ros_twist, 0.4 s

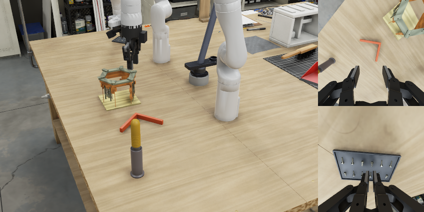R 154 -710 51, -17 -19 -97, 74 -68 1, 8. L 437 232 286, 1 0 -100, -66 -75 0, 51. Camera 864 1395 827, -36 -78 -51, -91 42 0

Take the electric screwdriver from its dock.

right_twist: {linear: {x: 0.000, y: 0.000, z: 0.000}, angular: {x: 0.00, y: 0.00, z: 0.00}}
right_gripper: {position: 0.009}
left_twist: {linear: {x: 0.077, y: 0.216, z: 0.034}, angular: {x: 0.00, y: 0.00, z: 0.79}}
left_gripper: {position: 0.051}
